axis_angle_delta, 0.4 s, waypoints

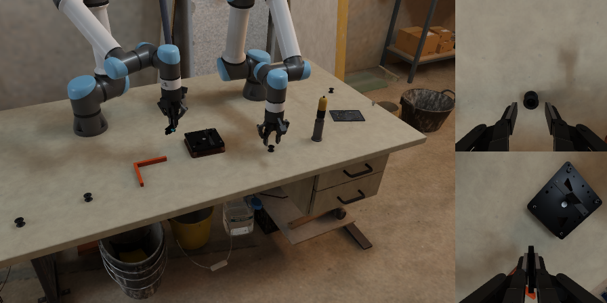R 385 -124 912, -1 -1 -100, 77 63 -1, 8. L 531 244 816, -1 1 -100, -9 -100 0, 45. Camera 1672 -469 1715, -74 33 -59, 40 91 1

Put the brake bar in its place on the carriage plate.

right position: -0.1 9.9 -0.3; rotation: 0.03 -0.01 1.00 24.8; gripper: 0.0
left position: 0.0 0.0 0.0
